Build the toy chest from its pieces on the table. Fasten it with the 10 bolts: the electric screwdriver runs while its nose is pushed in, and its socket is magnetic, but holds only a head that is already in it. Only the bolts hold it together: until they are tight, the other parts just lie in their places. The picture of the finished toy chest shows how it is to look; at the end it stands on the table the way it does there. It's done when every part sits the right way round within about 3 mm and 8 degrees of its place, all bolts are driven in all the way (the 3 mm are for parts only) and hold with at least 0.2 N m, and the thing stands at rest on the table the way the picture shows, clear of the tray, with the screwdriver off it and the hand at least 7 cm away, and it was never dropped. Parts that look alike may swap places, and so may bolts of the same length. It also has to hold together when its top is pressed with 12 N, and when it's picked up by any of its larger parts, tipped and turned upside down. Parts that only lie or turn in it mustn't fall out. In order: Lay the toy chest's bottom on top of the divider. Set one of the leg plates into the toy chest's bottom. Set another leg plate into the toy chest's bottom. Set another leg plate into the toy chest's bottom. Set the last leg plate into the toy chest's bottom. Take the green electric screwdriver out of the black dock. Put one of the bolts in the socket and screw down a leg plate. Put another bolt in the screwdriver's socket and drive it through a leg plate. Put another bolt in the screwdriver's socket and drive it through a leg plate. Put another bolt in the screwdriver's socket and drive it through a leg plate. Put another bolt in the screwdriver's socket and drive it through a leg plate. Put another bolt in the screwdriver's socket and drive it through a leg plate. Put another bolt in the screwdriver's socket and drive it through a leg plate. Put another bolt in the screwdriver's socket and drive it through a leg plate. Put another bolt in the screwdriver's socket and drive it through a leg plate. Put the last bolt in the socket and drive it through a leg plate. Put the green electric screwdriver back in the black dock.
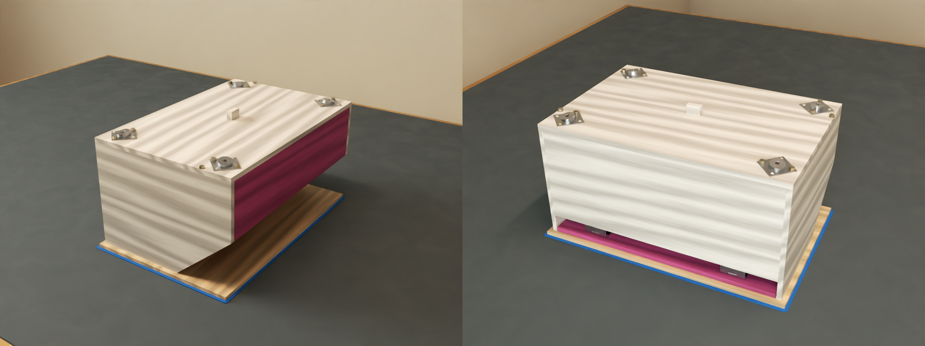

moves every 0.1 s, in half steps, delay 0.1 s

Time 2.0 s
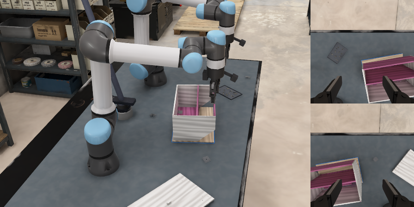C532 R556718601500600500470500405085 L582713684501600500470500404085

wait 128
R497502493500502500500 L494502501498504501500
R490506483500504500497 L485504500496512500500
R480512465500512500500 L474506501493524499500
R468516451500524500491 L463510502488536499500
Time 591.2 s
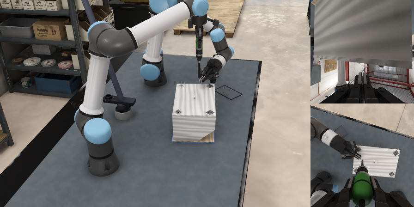C532 R547684676501600500497500400035 L551737681440517422580500439002

hold
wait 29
R503500503
R506502508
R508506512
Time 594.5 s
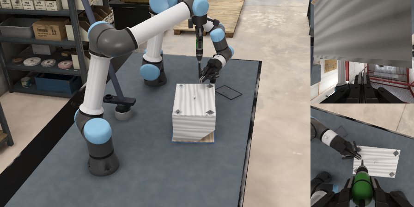C532 R547685677501600500497500400035 L551737681440517422580500439002

R511510515
R510512511
R504508505
R500502500
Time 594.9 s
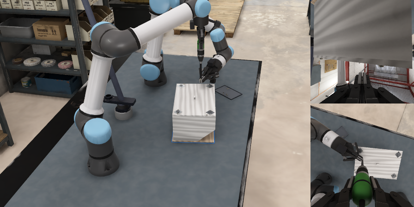C532 R549687679501600500497500400035 L551737681440517422580500439002

hold
hold
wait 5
R500502500
R500504500500506500500
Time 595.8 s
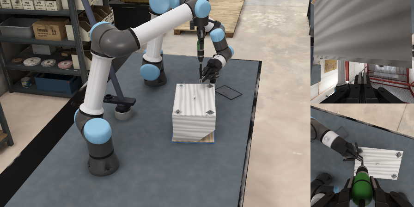C532 R549687679501600500497500400035 L551737681440517422580500439002

R500502500500520500500
R500502500500534500500 L500498500
R500500500500538500500
R500500500500538500500
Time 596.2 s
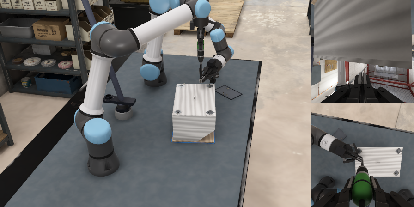C532 R549688678501600500480500402035 L551737681440518422580500439002

R500500500500538500500
R500500500500538500500
R500502500500540500500
R502500499500538500500
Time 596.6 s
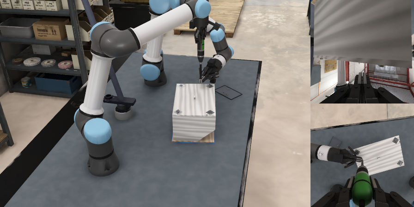C532 R549688679500600500453500412035 L551737681440518422580500439002

R502500499500538500500
R502500499500538500500
R501500502500540500500
R501500502499538498500
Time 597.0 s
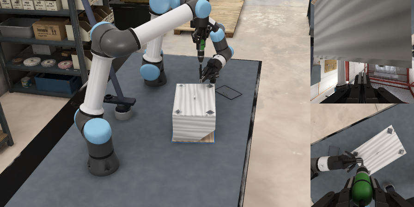C532 R549688678500600500429500430035 L551737681440518422580500439001

R498500501499538498500
R499500498502538499500
R499500498500538500500
R500500500500538500500
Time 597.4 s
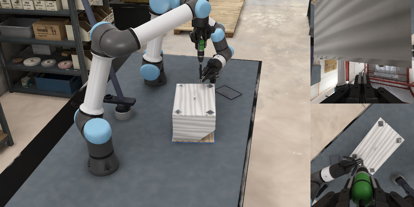C532 R549688678500600500412500453035 L551737681440517422580500439001

R500500500500538500500
R502498499500530500500
R500498500500506500500
R500498500500492500500
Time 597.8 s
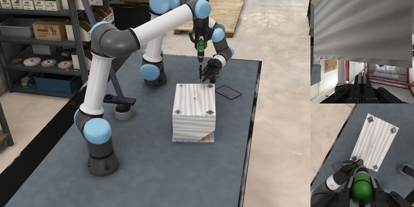C532 R549688678500600500403500475035 L551737681440517422580500439001

R500500500500498500500
R500500500500504500500
R500500500500500500500
R500500500500496500500
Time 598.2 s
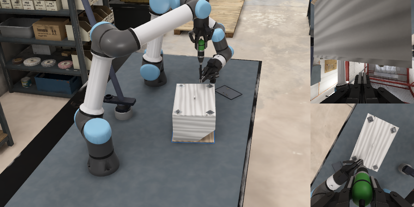C532 R549688678500600500404500473035 L551737681440517422579500439001

hold
hold
hold
hold
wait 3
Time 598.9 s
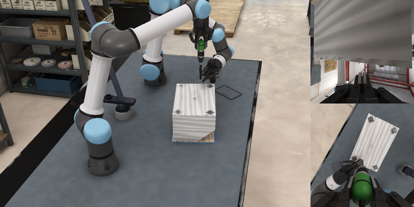C532 R549688678500600500404500472035 L551737681440517422580500439001

hold
hold
hold
hold
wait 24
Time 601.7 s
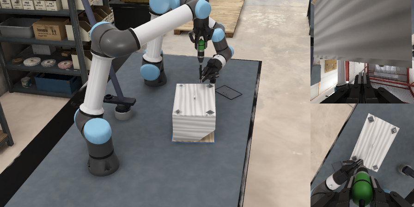C532 R549688678500600500404500472035 L551737681440517422580500439001

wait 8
L500500500500500500514
L500500500500500500507
hold
hold
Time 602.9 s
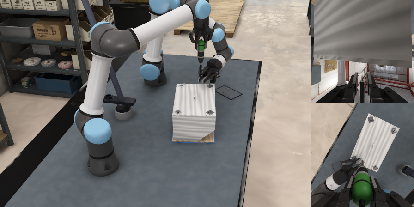C532 R549689678500600500404500472035 L551737681440518422580500439014

R500496500 L502500504
R500492500 L509500514503500497500
R500486500 L521502526508502488500
R500480500 L535506541513502476500
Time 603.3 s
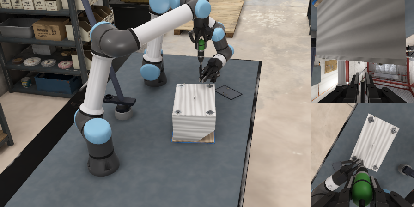C532 R549687678500600500404500472035 L553737684441522422579498439013

R500480500 L547512558519504465500
R502480499 L557518571529508453500
R500484496500498500500 L565524578536512446500
R500492487 L567532582541514441500
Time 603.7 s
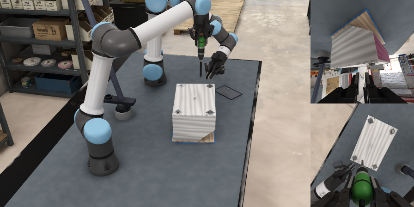C532 R549683678500600500404500471035 L565741698449553433573486433013

R500500471500494500500 L567542582542516439503
R502504453500488500500 L566548580545518440500
R503504435500482500500 L565554578546520443494
R501508422500476500500 L564556576549524444500
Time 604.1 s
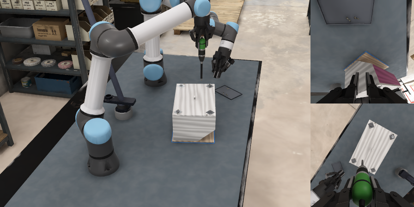C532 R550684668500600500407500463035 L579751716472587460556481419015

R500510414500472500500 L561560575551524448500
R500510410497470499500 L562562571552524451500
R499508408497470499500 L557566566551524454500
R499508408498470501500 L548568555546522461500
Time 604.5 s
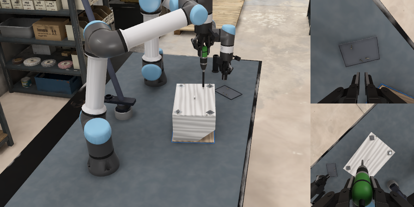C532 R550687649500600500417500443035 L593764731501600497536497407011

R501512411500470500500 L535564543537516472500
R501516416500470500500 L523554531526510481500
R500518420497472499500 L514542520516508488500
R500520429497478499500 L507528510507504492500
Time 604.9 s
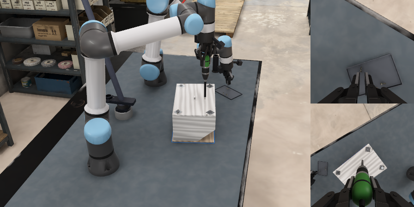C532 R550691630501600500432501426035 L598776739516597516528511404011

R499518441498484501500 L502516504
R501516455500488500500 L501506502
R502514471 L500502500502500499500
R501508484
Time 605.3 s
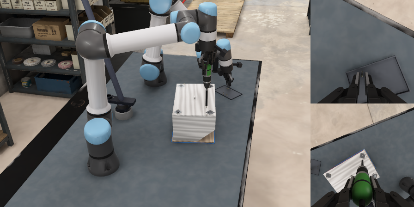C532 R550695620501600501439501421035 L599778739518597517527512405011

R498504492498500501500
hold
hold
hold
hold
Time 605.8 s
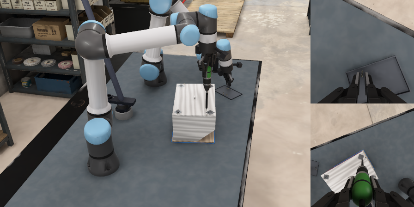C532 R550696619500600500439500421035 L599778739518597517527512405011

hold
hold
hold
hold
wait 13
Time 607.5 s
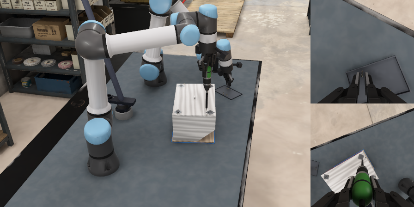C532 R550696619500600500439500421035 L599778739518597517527512405011

hold
hold
R502500499
R502502499
R502504499
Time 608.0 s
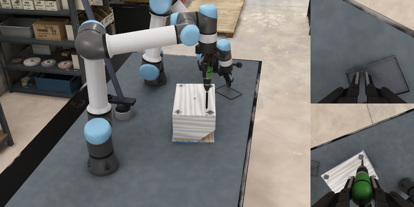C532 R550696619500600500439500421035 L599778739518597517527512405011

R503506501
R502506499
R500506500
R500504500
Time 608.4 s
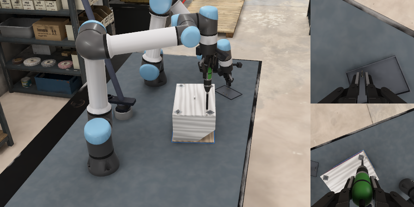C532 R550698619500600500439500421035 L599778739518597517527512405011

R500504500
R500504500
R500504500
hold
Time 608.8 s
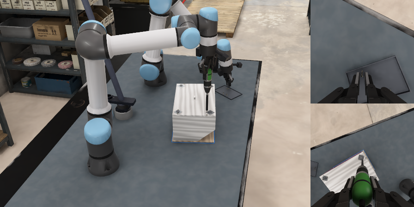C532 R550699619500600500439500421035 L599778739518597517527512405011

R500502500
R500504500
R500504500
R500504500
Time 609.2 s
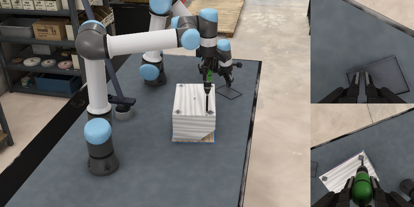C532 R550700619500600500439500421035 L599778739518597517527512405011

R500504500
hold
R500498500
hold
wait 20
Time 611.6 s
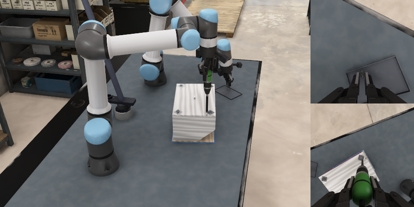C532 R550700619500600500439500421035 L599778739518597517527512405011

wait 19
R500504500
R500508500
R500512500
hold
hold
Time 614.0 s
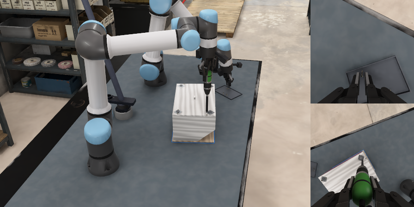C532 R550701619500600500439500421035 L599778739518597517527512405011

hold
hold
hold
hold
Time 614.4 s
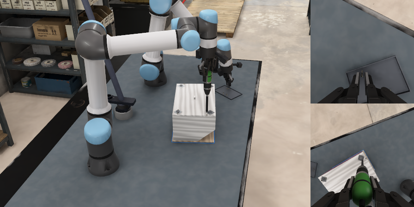C532 R550701619500600500439500421035 L599778739518597517527512405011

hold
hold
R500508500
hold
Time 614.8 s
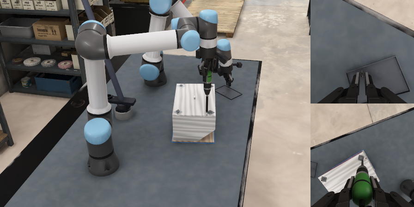C532 R550701619500600500439500421035 L599778739518597517527512405011

R502508499 L500502500
R502508499 L503506501
R500510500 L503512503500502500500
L506518504
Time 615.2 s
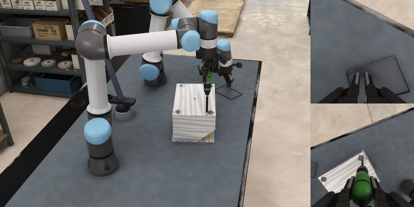C532 R550702619500600500439500421035 L599779739518597517527512405011

L506518504
L504516505
L502510504
R500510500 L501508502
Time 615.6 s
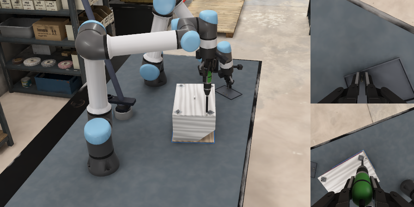C532 R550702619500600500439500421035 L600782740518597517527512404011

hold
hold
L500502500500500500497
hold
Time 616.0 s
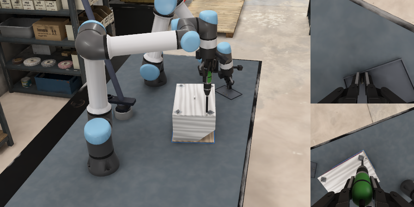C532 R550702619500600500439500421035 L600783740518597517527512404011

R502510499 L500500500
hold
hold
hold
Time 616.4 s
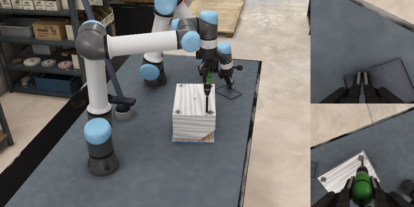C532 R550702619500600500439500421035 L600783740518597517527512404006

hold
hold
hold
hold
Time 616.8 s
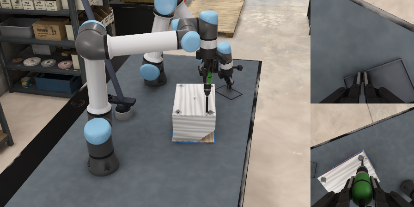C532 R550702619500600500439500421035 L600783740518597517527512404006

R500510500
hold
hold
L497502499497502503500
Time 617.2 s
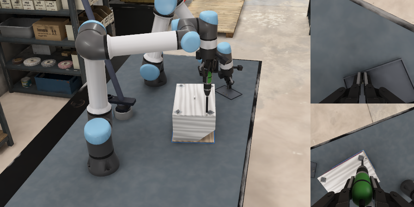C532 R550702619500600500439500421035 L600783740518597517527512404006

L496502500494502507500
L493502499490500511500
R500510500 L490502498487500515500
L491504500488502517500
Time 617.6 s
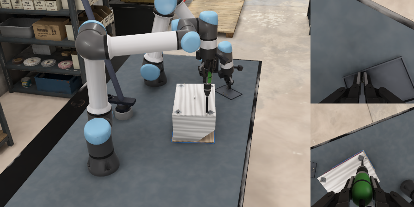C532 R550703619500600500439500421035 L599784740512599512525508404006

L493504499490502516500
L495504498493500514500
L496504500496500511500
L501502502498500505500
